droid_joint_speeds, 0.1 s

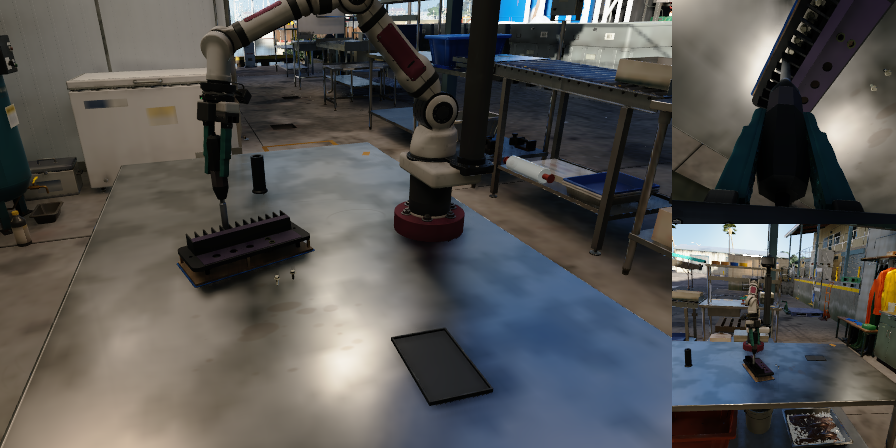R joints 5 33 81 -10 69 -68, 492 -8 201, 15 12 -98, -65 76 0, 33. Camera 518 965 480, -25 -88 -40, -96 29 -2

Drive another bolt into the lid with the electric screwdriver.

[0.00, -0.01, -0.02, -0.01, 0.03, -0.01, 1.00]
